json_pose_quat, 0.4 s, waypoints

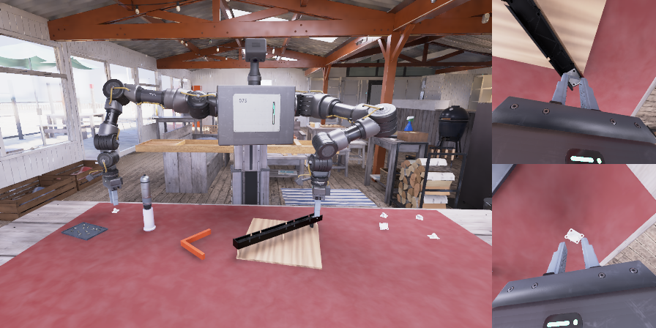R 98 -675 50, 0 1 -100, -79 -61 0, 28. L 370 216 71, 0 0 -100, -95 32 0, 22. Base. Camera 1359 -188 527, -96 11 -24, 11 99 0
{"right": {"position": [0.098, -0.675, 0.050], "rotation": [0.003, -0.897, 0.441, 0.001], "gripper": 0.028}, "left": {"position": [0.370, 0.216, 0.071], "rotation": [0.003, 0.584, -0.812, 0.000], "gripper": 0.022}, "base": [0.000, 0.000, 0.000]}

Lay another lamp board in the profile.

{"right": {"position": [0.098, -0.675, 0.023], "rotation": [0.002, -0.897, 0.442, 0.000]}}
